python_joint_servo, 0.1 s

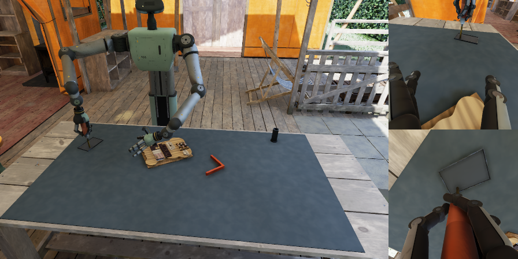R joints 83 60 -113 93 -58 -7 -19, 498 -400 124, 5 0 -100, -78 63 -4, 25, tips 0 -14 143, 23 -9 142, 0 29 148, -23 -3 144. L joints 41 21 -67 57 -45 27 105, 531 -49 85, 0 -91 -42, -100 0 0, 126, tips 0 76 145, 23 -102 130, 0 -74 147, -23 -102 129. Torso joints 859. Base. Camera 1805 460 987, -85 -9 -52, -10 100 0
right.servo_j([1.441, 1.045, -1.975, 1.616, -1.008, -0.117, -0.339])
right.gripper.move(0.025)
right.move_thumb(0.000, -0.014, 0.143)
right.move_index(0.023, -0.009, 0.142)
right.move_middle(0.000, 0.029, 0.148)
right.move_ring(-0.023, -0.003, 0.144)
left.servo_j([0.716, 0.374, -1.173, 0.999, -0.781, 0.467, 1.833])
left.gripper.move(0.126)
left.move_thumb(0.000, 0.076, 0.145)
left.move_index(0.023, -0.102, 0.130)
left.move_middle(0.000, -0.074, 0.147)
left.move_ring(-0.023, -0.102, 0.129)
torso.move(0.859)
base.move(0.000, 0.000, 0.000)

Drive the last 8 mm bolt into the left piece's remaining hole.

right.servo_j([1.467, 0.999, -2.019, 1.556, -0.973, -0.069, -0.567])
right.gripper.move(0.010)
right.move_thumb(0.000, 0.014, 0.125)
right.move_index(0.023, -0.009, 0.143)
right.move_middle(0.000, -0.001, 0.137)
right.move_ring(-0.023, -0.006, 0.143)
left.servo_j([0.717, 0.372, -1.175, 0.994, -0.780, 0.469, 1.832])
left.move_index(0.023, -0.103, 0.128)
